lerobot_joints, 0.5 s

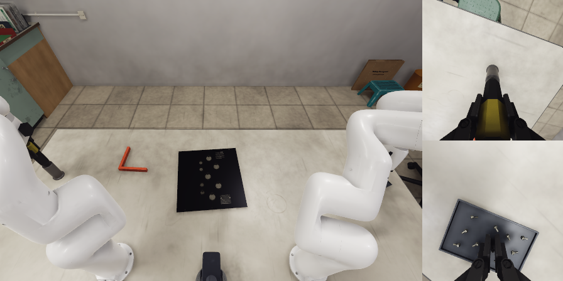R joints -16 45 -39 95 28 66 161, 425 -721 34, -17 18 -97, 72 69 0, 7. L joints -45 9 -1 112 0 59 -119, 407 701 190, 0 0 -100, 95 31 0, 33. Camera -82 0 806, 66 0 -75, 0 -100 0
{"right_j1.pos": -15.6, "right_j2.pos": 44.7, "right_j3.pos": -39.1, "right_j4.pos": 95.0, "right_j5.pos": 28.5, "right_j6.pos": 65.8, "right_j7.pos": 161.3, "right_grip.pos": 8, "left_j1.pos": -45.4, "left_j2.pos": 9.3, "left_j3.pos": -1.4, "left_j4.pos": 112.2, "left_j5.pos": 0.2, "left_j6.pos": 58.6, "left_j7.pos": -119.2, "left_grip.pos": 37}

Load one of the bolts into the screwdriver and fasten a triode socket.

{"right_j1.pos": -15.5, "right_j2.pos": 44.9, "right_j3.pos": -39.0, "right_j4.pos": 95.3, "right_j5.pos": 28.6, "right_j6.pos": 65.5, "right_j7.pos": 161.3, "right_grip.pos": 0, "left_j1.pos": -45.5, "left_j2.pos": 9.3, "left_j3.pos": -1.4, "left_j4.pos": 112.2, "left_j5.pos": 0.2, "left_j6.pos": 58.6, "left_j7.pos": -119.2, "left_grip.pos": 0}
